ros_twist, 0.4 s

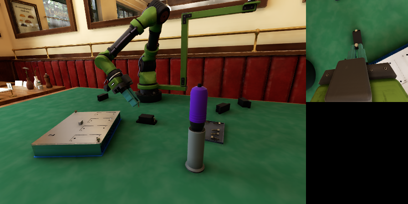R 310 89 85, -3 62 -78, 100 5 0, 11. Camera 831 410 283, -86 -40 -31, -40 91 -4

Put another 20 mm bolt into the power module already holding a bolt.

twist: {linear: {x: 0.003, y: -0.002, z: -0.048}, angular: {x: 0.00, y: 0.00, z: 0.00}}
gripper: {position: 0.000}
